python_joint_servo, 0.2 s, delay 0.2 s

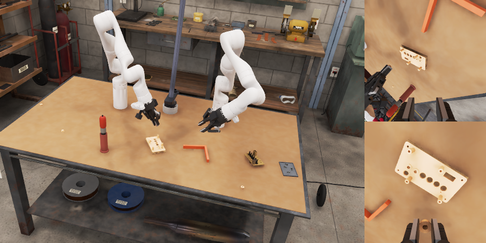R joints 9 36 -35 103 -3 40 119, 388 13 141, -14 35 -93, -45 -86 -25, 15. L joints -5 35 25 91 -48 91 -91, 496 296 239, -8 -69 -72, 67 49 -55, 28. Camera 1915 461 1125, -84 -16 -52, -23 97 8
right.servo_j([0.158, 0.628, -0.608, 1.793, -0.044, 0.703, 2.074])
right.gripper.move(0.015)
left.servo_j([-0.095, 0.614, 0.443, 1.582, -0.835, 1.594, -1.587])
left.gripper.move(0.028)

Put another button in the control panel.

right.servo_j([0.582, 0.669, -0.319, 1.756, 0.236, 0.738, 1.748])
right.gripper.move(0.008)
left.servo_j([-0.087, 0.687, 0.517, 1.454, -0.731, 1.503, -1.515])
